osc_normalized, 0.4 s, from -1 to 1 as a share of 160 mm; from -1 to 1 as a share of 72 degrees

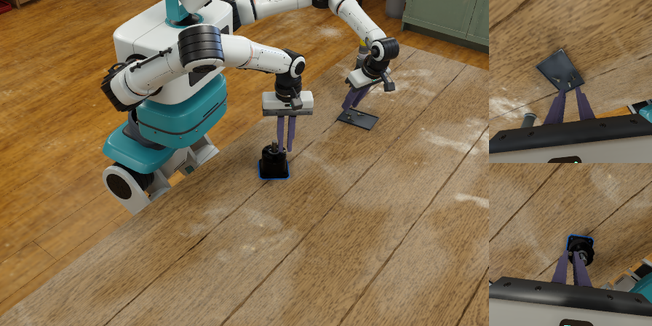R 383 -7 83, 0 0 -100, -85 -52 0, 13. L 453 329 48, -34 18 -92, -46 -89 0, 26. Base. Camera 850 -1059 982, -38 67 -64, 87 49 0

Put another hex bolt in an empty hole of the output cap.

[0.000, 0.000, 0.000, 0.000, 0.000, 0.000, 0.80, -0.012, 0.008, -0.031, 0.000, 0.000, 0.000, 0.77, 0.000, 0.000, 0.000]
